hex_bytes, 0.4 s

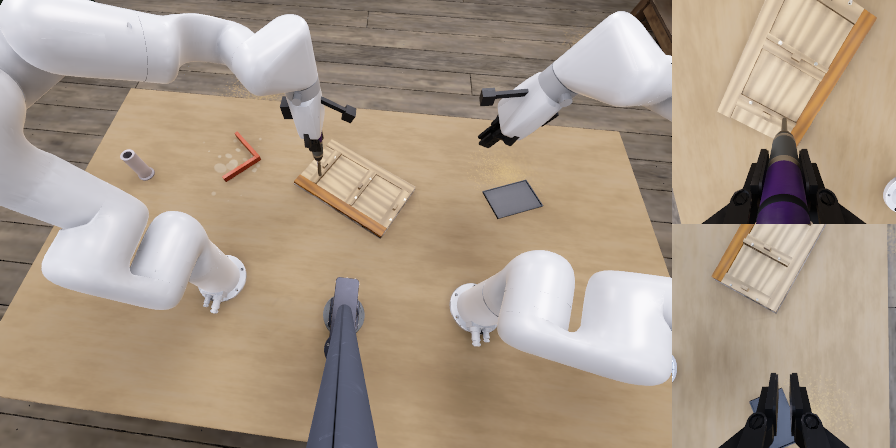R 366 554 480, -35 94 3, 11 0 99, 11. L -53 594 507, 11 99 -1, -12 0 -99, 29. Camera 785, 0 91 41, 100 0 0

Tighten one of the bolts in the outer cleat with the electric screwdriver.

7FF800800800800800E057F9802808800800800FFF
